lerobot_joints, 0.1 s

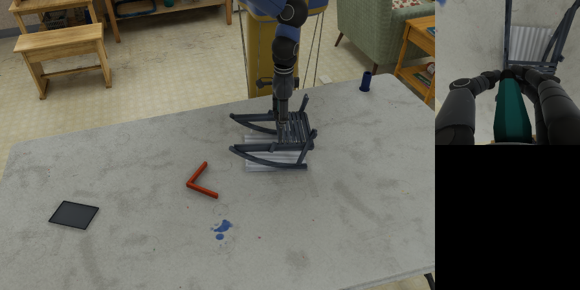R joints 113 32 -129 80 -68 25 -30, 901 -321 247, -2 1 -100, -97 24 2, 17, tips 0 -23 176, 15 15 177, -15 19 177. Torso joints 724. Base. Camera 1864 -687 1038, -74 11 -66, 20 98 -7
{"j1.pos": 112.7, "j2.pos": 31.9, "j3.pos": -128.5, "j4.pos": 79.9, "j5.pos": -68.2, "j6.pos": 24.6, "j7.pos": -30.3, "grip.pos": 11, "thumb_x.pos": 0.0, "thumb_y.pos": -22.8, "thumb_z.pos": 175.9, "index_x.pos": 15.2, "index_y.pos": 15.4, "index_z.pos": 177.3, "middle_x.pos": -15.2, "middle_y.pos": 18.5, "middle_z.pos": 177.0, "t1.pos": 723.9, "forward.pos": 0.0, "left.pos": 0.0, "turn_left.pos": 0.0}

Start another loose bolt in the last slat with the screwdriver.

{"j1.pos": 112.6, "j2.pos": 31.9, "j3.pos": -128.5, "j4.pos": 79.8, "j5.pos": -68.2, "j6.pos": 24.7, "j7.pos": -30.3, "grip.pos": 2, "thumb_x.pos": 0.0, "thumb_y.pos": -2.2, "thumb_z.pos": 167.4, "index_x.pos": 15.2, "index_y.pos": -0.7, "index_z.pos": 170.5, "middle_x.pos": -15.2, "middle_y.pos": 1.7, "middle_z.pos": 170.2, "t1.pos": 723.8, "forward.pos": 0.0, "left.pos": 0.0, "turn_left.pos": 0.0}
